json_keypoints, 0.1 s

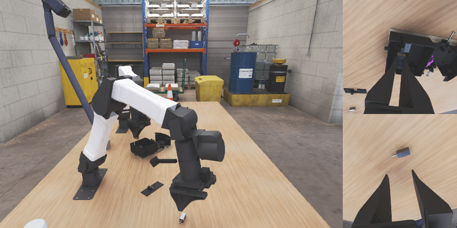R 402 -505 73, 18 -9 -98, 50 87 1, 41. L 197 -60 99, 12 -3 -99, 70 71 6, 12. Camera 368 -1014 498, 0 96 -30, 100 -1 -1
{"right": {"points": [380.6, -493.7, 190.3, 386.4, -531.5, 72.6, 417.0, -478.6, 72.9]}, "left": {"points": [183.5, -56.7, 217.7, 208.7, -48.3, 99.6, 186.3, -71.2, 97.5]}}

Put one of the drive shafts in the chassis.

{"right": {"points": [380.6, -493.7, 190.3, 385.7, -532.6, 72.5, 417.6, -477.3, 72.9]}, "left": {"points": [183.5, -56.6, 217.5, 207.2, -49.6, 99.2, 187.7, -69.6, 97.4]}}
